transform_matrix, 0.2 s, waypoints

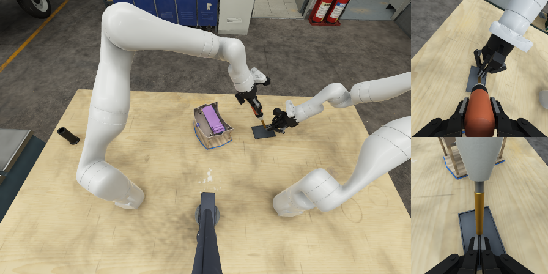R 432 -313 49, 5 56 -83, 100 -9 0, 2. L 441 -202 191, -4 -50 -87, -91 -33 23, 36. Camera -93 3 810, 51 2 -86, 5 -100 0
right matrix: 0.072 0.996 0.047 0.432 0.823 -0.086 0.562 -0.313 0.564 -0.001 -0.826 0.049; gripper: 0.002
left matrix: 0.404 -0.914 -0.040 0.441 -0.801 -0.332 -0.498 -0.202 0.442 0.233 -0.866 0.191; gripper: 0.036

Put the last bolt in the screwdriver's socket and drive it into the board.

right matrix: 0.071 0.996 0.048 0.432 0.821 -0.086 0.565 -0.312 0.567 -0.001 -0.824 0.050; gripper: 0.000
left matrix: 0.381 -0.923 -0.048 0.442 -0.809 -0.308 -0.500 -0.202 0.447 0.229 -0.864 0.191; gripper: 0.020
